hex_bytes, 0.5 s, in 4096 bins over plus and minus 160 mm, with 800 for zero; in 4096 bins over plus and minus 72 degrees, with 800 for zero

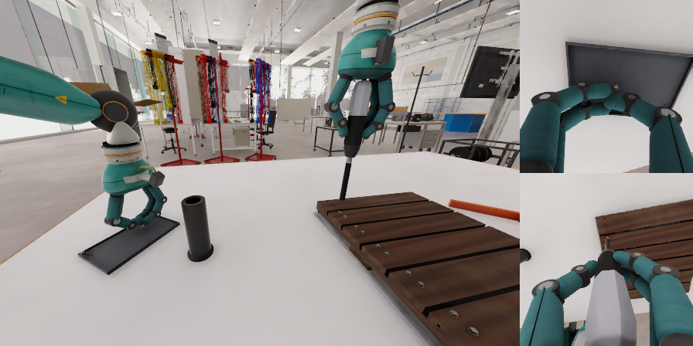R 177 35 338, 0 100 2, 100 0 7, 18, tips 0 -17 144, 12 16 146, -12 20 146. L -259 237 323, 0 100 0, -37 0 -93, 0, tips 0 5 128, 12 -4 130, -12 -2 129. Base. Head -4 20. Camera 257, 0 34 94, 100 0 0

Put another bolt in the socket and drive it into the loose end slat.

800800800800800800F8A8008008008008008008008008007F67F879C800800800FF78007E97F98008117F98008177EF800800800800800
